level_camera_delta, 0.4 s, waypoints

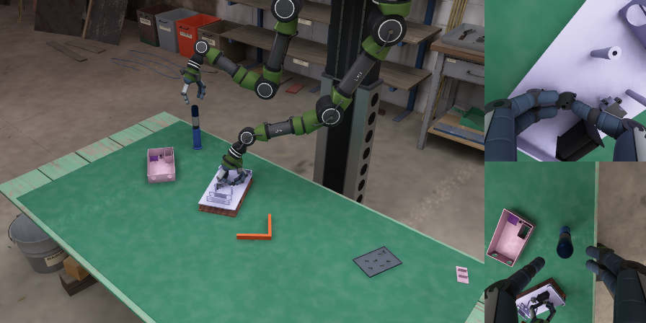R -241 960 2008, 0 100 0, 67 0 74, 61, tips 0 -40 145, 12 39 146, -12 38 147. L -56 1193 1637, 0 100 0, -93 0 -36, 16, tips 0 16 127, 12 -17 130, -12 -17 130. Base. Camera 1231, -1 55 84, 100 1 0

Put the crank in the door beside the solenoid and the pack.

R500500500500500500501t500500500i500500500m500500500 L500501500500500500508t500504500i500496500m500496500 B500500500
